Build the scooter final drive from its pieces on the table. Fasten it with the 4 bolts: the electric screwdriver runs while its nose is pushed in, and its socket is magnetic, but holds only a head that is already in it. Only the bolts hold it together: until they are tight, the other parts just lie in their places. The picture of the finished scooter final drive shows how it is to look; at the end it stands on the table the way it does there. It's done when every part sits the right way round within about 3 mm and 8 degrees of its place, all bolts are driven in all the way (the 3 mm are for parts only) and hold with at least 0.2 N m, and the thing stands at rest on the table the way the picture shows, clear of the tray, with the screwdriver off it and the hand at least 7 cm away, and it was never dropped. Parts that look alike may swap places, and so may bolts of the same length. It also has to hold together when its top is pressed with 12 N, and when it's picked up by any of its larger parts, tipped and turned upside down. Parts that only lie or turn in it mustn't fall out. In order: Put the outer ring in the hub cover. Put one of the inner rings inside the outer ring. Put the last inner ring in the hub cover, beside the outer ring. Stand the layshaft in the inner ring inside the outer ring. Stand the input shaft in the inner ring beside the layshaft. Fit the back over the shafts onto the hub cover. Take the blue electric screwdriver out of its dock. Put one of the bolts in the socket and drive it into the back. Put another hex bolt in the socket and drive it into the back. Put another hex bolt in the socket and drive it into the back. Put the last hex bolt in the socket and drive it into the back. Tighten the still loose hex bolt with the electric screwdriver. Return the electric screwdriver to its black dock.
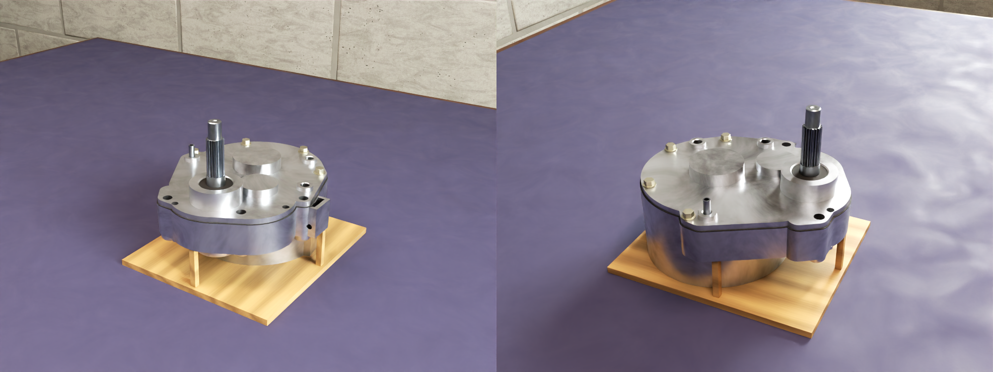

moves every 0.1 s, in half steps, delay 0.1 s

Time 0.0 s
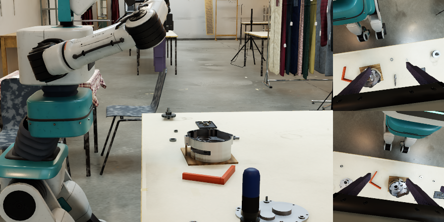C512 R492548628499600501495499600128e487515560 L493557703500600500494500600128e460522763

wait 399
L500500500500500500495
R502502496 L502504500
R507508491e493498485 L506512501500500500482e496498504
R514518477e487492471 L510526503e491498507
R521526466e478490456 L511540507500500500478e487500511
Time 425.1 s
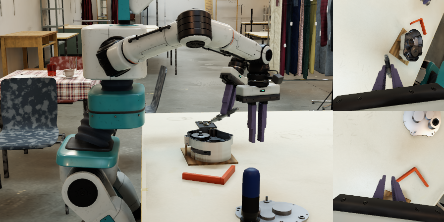C512 R568604613499600498407499463020e518515563 L555605707474587458440452436016e513530781

L492476481475518486500
L492474481473518485500
L490474483473518487500e482512520
Re502498500 L488476483473518485500
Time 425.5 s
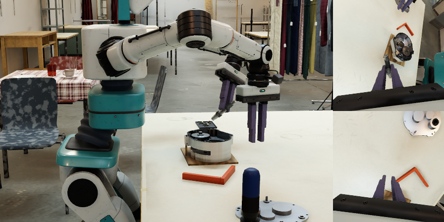C512 R568604613499600498407499463020e518514563 L553599703477579444425449458016e508534787

L486480481473518485500e482514516
L484482478473518485500
L486480477473516485500
L484486476475516486500
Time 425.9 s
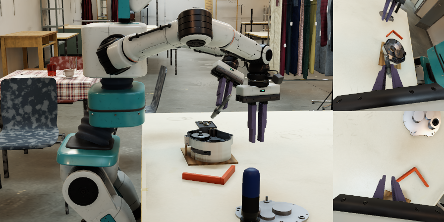C512 R568604613499600498407499463020e518514563 L551594699478571433416452477016e505536790

L484486476473518485500
L484488474473518485500
L484492476473518485500
L482494476473518485500
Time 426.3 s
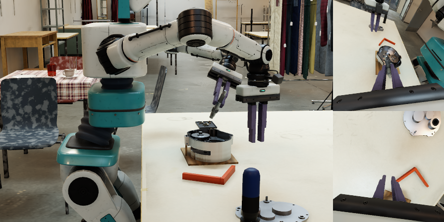C512 R568604613499600498407499463020e518514563 L547591693476559423409459498016e503542791

L480494476473518485500
L480498476473516485500
L480500476475516486500
L480502478475518486500
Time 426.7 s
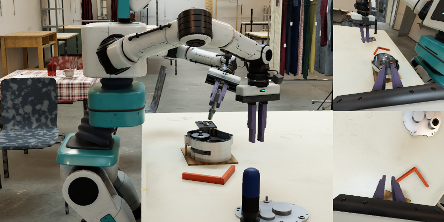C512 R568604613499600498407499463020e518514563 L543590688471546416406471517016e503549791

L480502478473518485500
L480506480473518485500
L482508482475518486500
L485508485477514486500
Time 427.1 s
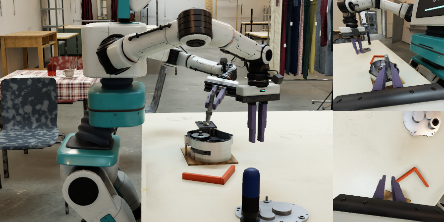C512 R568604613499600498407499463020e518514563 L538591683464532413407487534016e504556788

L489506489481512488500
L491506493487510493500
L495504493492506495500
L496502496496502498500
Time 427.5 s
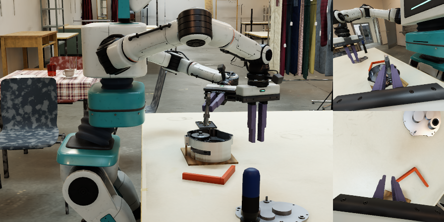C512 R568604613499600498407499463020e518514563 L535593680457523413410502545016e505562784

hold
hold
hold
hold
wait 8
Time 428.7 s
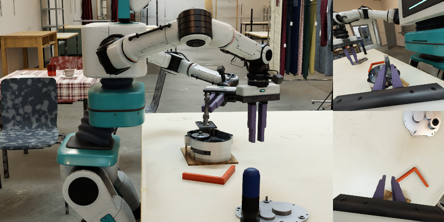C512 R568604613499600498407499463020e518514563 L535593680457522413411503545016e505563784

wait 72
L500506500e504496500
L500512498
L499520494
L495528491
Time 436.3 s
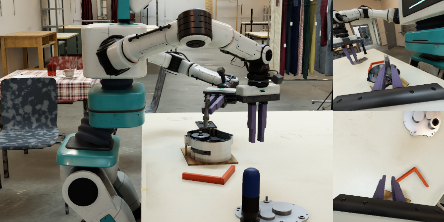C512 R568604613499600498407499463020e518515563 L535595679457522413411503545016e506562784

L495532491
L499530492
L501524494
L498518496
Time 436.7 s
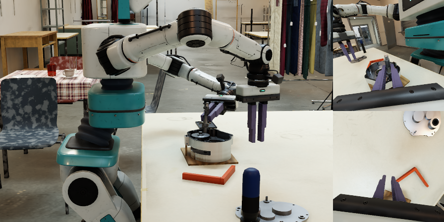C512 R568604613499600498407499463020e518514563 L534601678457522413411503545016e506566782

L498512496
L500506498
L500504498
L498506498
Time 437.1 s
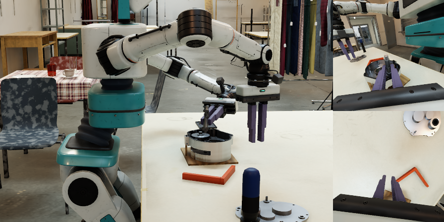C512 R568604613499600498407499463020e518515563 L534604677457522413411503545016e506567781

L500504500
hold
L502500504
L502500504
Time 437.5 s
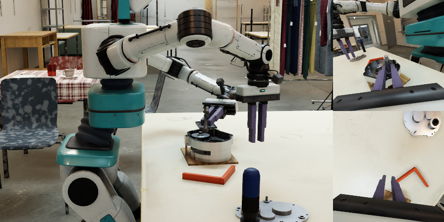C512 R568604613499600498407499463020e518515563 L534605677457522413411503545016e506568780

L502500504
L502500504
L501500506
hold
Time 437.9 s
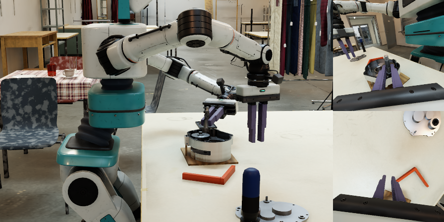C512 R568604613499600498407499463020e518515563 L535605678457522413411503545016e506568781

L498500500506500497500
L497498494513500495500
L495496489517500494500
L495500487519500494500
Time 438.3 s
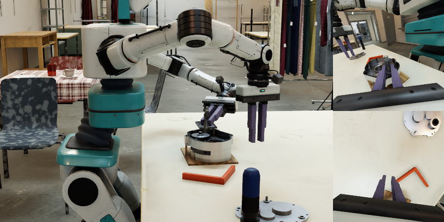C512 R568604613499600498407499463020e518515563 L534605677458529414411502545016e506566782

L497502490519500492500
L497502490517500492500
L497502492517500494500
L497502492517500494500
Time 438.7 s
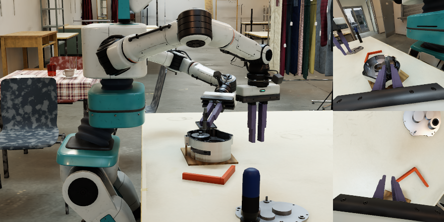C512 R568604613499600498407499463020e518515563 L533606675460545420411501545016e509559782

L497504494511500495500
L498504496504500498500
L500504500
hold
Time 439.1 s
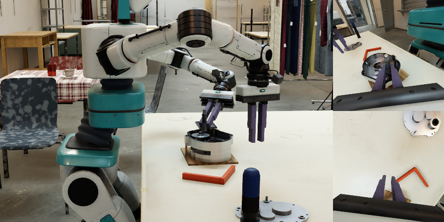C512 R568604613499600498407499463020e518515563 L533607674461550423411500545016e510557782

L500502502
hold
hold
hold
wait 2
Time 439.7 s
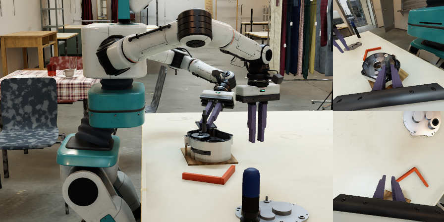C512 R568604613499600498407499463020e518515563 L533607674461550423411500545016e510558782

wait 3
L500500500
L498498498500498500500
L498498496500490500500e493490511
L500498496500482500500
L500498498
L498498498498506500500
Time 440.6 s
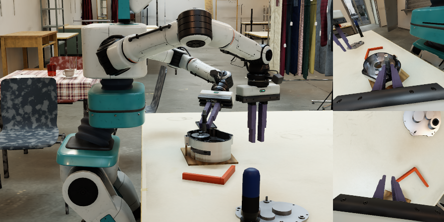C512 R568604613499600498407499463020e518515563 L533607673467550420408500539016e508556784

L498500498500522500500
L500500498500528500500
L500500498500520500500
L500500498
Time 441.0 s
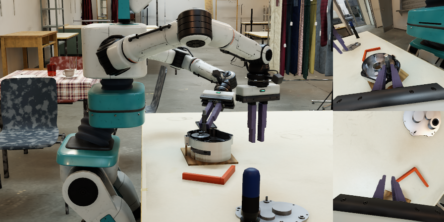C512 R568604612499600498407499463020e518515563 L532607673457550425413500549016e512557779

L500500500500494500500
L500502500498486500500
L500502500498488500500
L500502500500494500500
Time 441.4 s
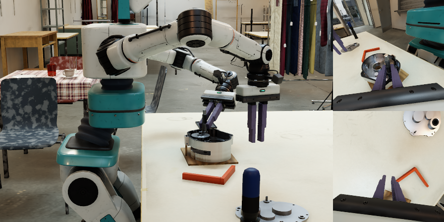C512 R568604613499600498407499463020e518515563 L533607673459550424412500548016e511557780

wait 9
L500502500500500500507
hold
L500502500502500500515
hold
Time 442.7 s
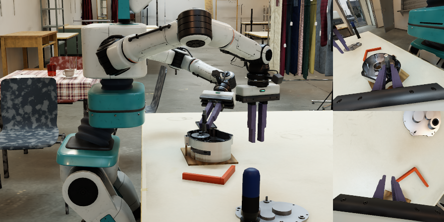C512 R568604613499600498407499463020e518515563 L533607673461550423411500545016e510557781

L498502500500500500506
hold
hold
hold
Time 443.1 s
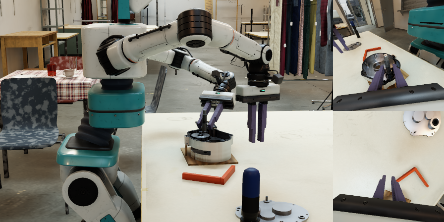C512 R568604613499600498407499463020e518515563 L532607673461550423411500545031e510557781

hold
hold
L502500500500500500505
hold
hold
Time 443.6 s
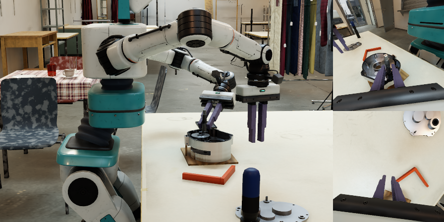C512 R568604613499600498407499463020e518515563 L533607673461550423411500545022e510557781

hold
hold
L500498502
L501494506
L507488515
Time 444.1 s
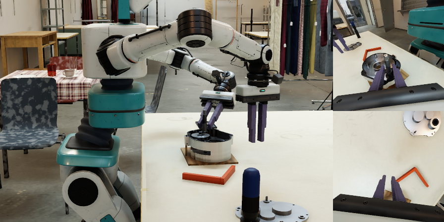C512 R568604613499600498407499463020e518515563 L533607673461550423411500545027e510557781

L512482525
L515478532
L517474534
L514478525
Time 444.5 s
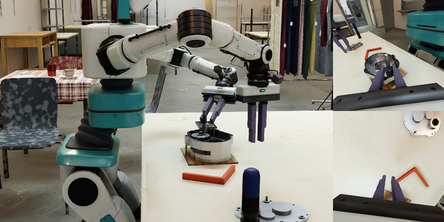C512 R568604613499600498407499463020e518515563 L535603679461550423411500545027e509555783

L510484519
L505492511
hold
hold
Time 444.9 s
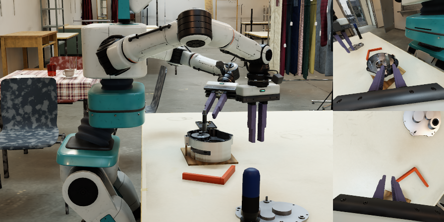C512 R568604613499600498407499463020e518515563 L537600682461550423411500545027e508554785

L498500500
hold
L500500500
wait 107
R500500500500498500504 L500500504
R500500498500496500500 L501500512
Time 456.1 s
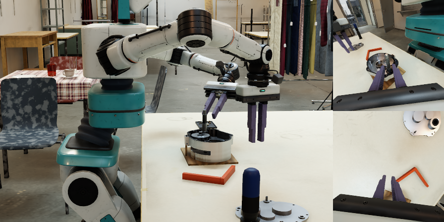C512 R568604613499600498407499463020e518515563 L537600682461550423411500545027e508554785

R501500494500490500505 L502498524
R499500488500484500500 L505498537
R500500482500478500511 L509498551
R500500476500470500500 L510498567e480488520
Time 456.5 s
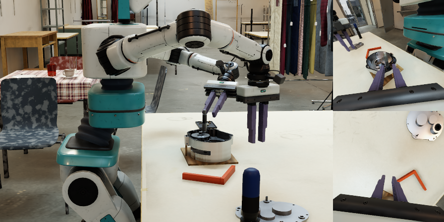C512 R568604610500600498412499452031e517515561 L538599691461550423411500545027e505553788

R501502472500466500506 L509500575
R499502472500464502500 L506504567
R499502472500464502507 L503506551
R501500472500464500500 L503504532
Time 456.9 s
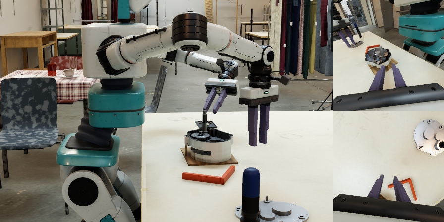C512 R568604605499600498426498433044e515517558 L540600704461550423411500545027e501551791

R501500472500464500506 L502502516
R501502470500464500500
R501502468500464500506 L502500502
R499502468500466500500
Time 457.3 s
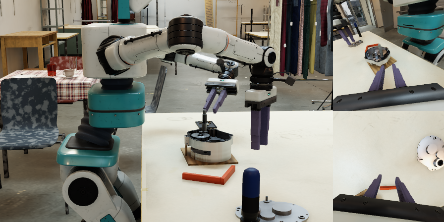C512 R569604597500600498450499413056e511519554 L540600707461550423411500545027e500551792

R499502470500466500507 L500500500
R497502470500464500500
R497502472500464500506
R499502472500464502500e489500491
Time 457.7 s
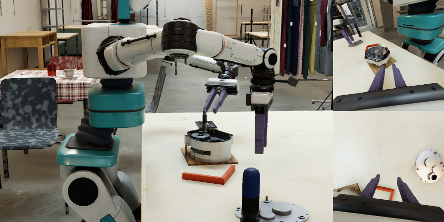C512 R568605591501600499475499403069e507521550 L540600707461550423411500545027e500551792

R499502472500464502506
R501502472500464500500
R501502470500464500506
R501504470500464500500
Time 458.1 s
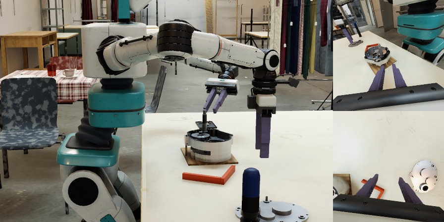C512 R568605585500600499500499400081e505522549 L540600707461550423411500545027e500551792

R501506470500464500507
R501506472500466500500
R501504472500466500506
R501502472500464500500
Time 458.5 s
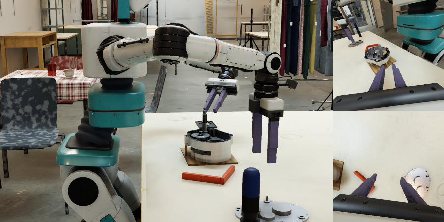C512 R569606579501600499526499404094e503524546 L540600707461550423411500545027e500551792

R501502470500464500506
R499502470500464500500
R497502470500464500506
R497504470500464500500
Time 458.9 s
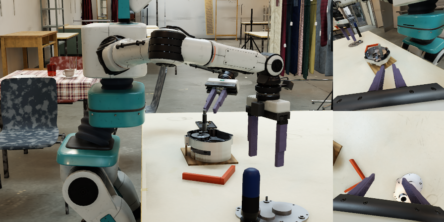C512 R569606572501600500552499415106e500525545 L540600707461550423411500545027e500551792

R499506472500464500505e492500495
R501506470498464500500
R501504470498464500500
R501506470500466500500
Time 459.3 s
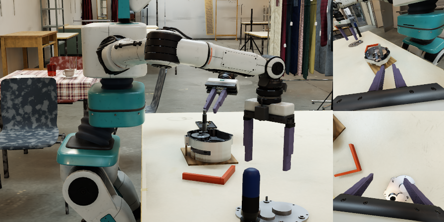C512 R569608566501600499574499432110e498526543 L540600707461550423411500545027e500551792

R503506470500466500500
R503506472500464500500
R501506472500464500505
R501506472500464500500
